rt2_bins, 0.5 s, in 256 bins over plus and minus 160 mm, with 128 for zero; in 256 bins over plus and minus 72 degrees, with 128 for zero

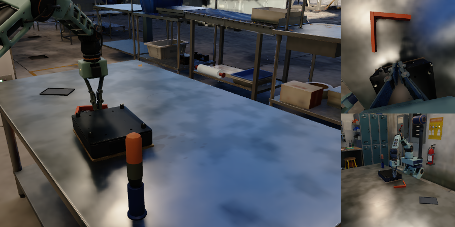R 549 348 77, 1 -1 -100, 99 -14 1, 4. Base. Camera 83 -780 532, 54 75 -38, 81 -59 -1

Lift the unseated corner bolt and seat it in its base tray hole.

0 128 128 128 128 128 128 255 128 128 128
